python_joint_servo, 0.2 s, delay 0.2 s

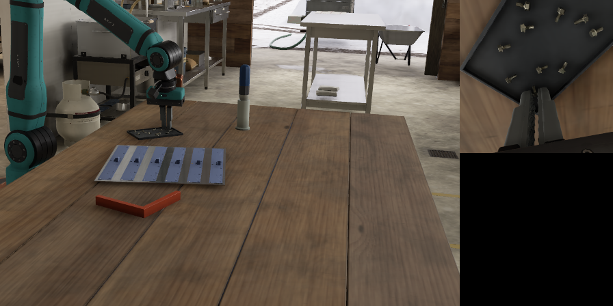R joints 24 -2 122 9 62 -109, 545 -182 18, 2 14 -99, -99 16 0, 6. Base. Camera 667 -2103 502, 4 96 -29, 100 -3 3
arm.servo_j([0.421, -0.034, 2.129, 0.158, 1.082, -1.911])
arm.gripper.move(0.006)
base.move(0.000, 0.000, 0.000)

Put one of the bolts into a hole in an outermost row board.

arm.servo_j([0.419, -0.041, 2.114, 0.155, 1.104, -1.905])
arm.gripper.move(0.000)
